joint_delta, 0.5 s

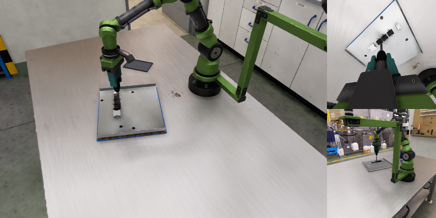R joints 0 25 -2 90 -20 77 20, 449 -17 164, 0 0 -100, -71 -70 0, 30. Camera 634 802 752, -33 -66 -67, -90 44 0

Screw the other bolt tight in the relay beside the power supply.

R496506499492496505503470
